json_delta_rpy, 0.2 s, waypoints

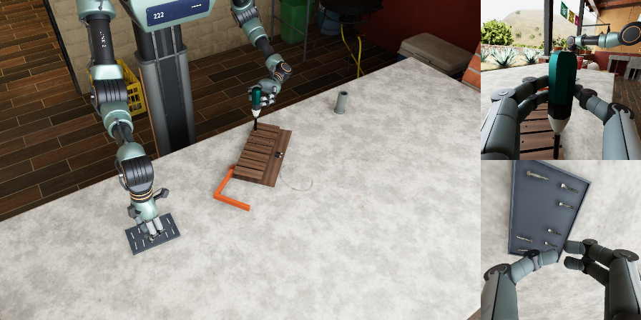R 589 -385 48, 11 -11 -99, 96 26 8, 6, tips 0 -12 130, 12 11 131, -12 11 131. L 352 166 172, 50 -87 8, -87 -50 1, 27, tips 0 23 145, 12 -21 146, -12 -21 146. Base. Camera 1252 -496 964, -59 39 -70, 55 84 0

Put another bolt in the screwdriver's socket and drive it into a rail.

{"right": {"position": {"x": 0.7, "y": 0.5, "z": -0.1}, "rotation": {"roll": 0.1, "pitch": -0.2, "yaw": -0.1}, "thumb": {"thumb_x": 0.0, "thumb_y": 0.4, "thumb_z": -0.1}, "index": {"index_x": 0.0, "index_y": -0.3, "index_z": -0.1}, "middle": {"middle_x": 0.0, "middle_y": -0.1, "middle_z": 0.1}}, "left": {"position": {"x": -0.4, "y": 0.8, "z": -4.8}, "rotation": {"roll": 0.2, "pitch": 0.2, "yaw": 0.0}, "grip": 0.10, "thumb": {"thumb_x": 0.0, "thumb_y": -27.9, "thumb_z": -12.9}, "index": {"index_x": 0.0, "index_y": 21.0, "index_z": -8.3}, "middle": {"middle_x": 0.0, "middle_y": 20.0, "middle_z": -7.1}}, "base": {"forward": 0.1, "left": 0.0, "turn_left": 0.0}}
